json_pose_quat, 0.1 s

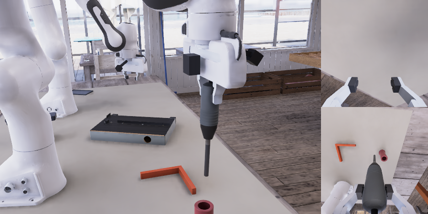R 474 -650 324, 0 1 -100, 7 -100 -1, 37. L 431 381 149, 0 0 -100, -67 74 0, 60. Camera 260 -1189 486, 19 93 -31, 98 -21 -4
{"right": {"position": [0.474, -0.650, 0.324], "rotation": [0.004, -0.999, -0.036, 0.000], "gripper": 0.037}, "left": {"position": [0.431, 0.381, 0.149], "rotation": [0.001, 0.358, -0.934, 0.002], "gripper": 0.060}}

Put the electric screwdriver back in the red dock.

{"right": {"position": [0.452, -0.689, 0.327], "rotation": [0.000, -1.000, -0.010, -0.001], "gripper": 0.000}}
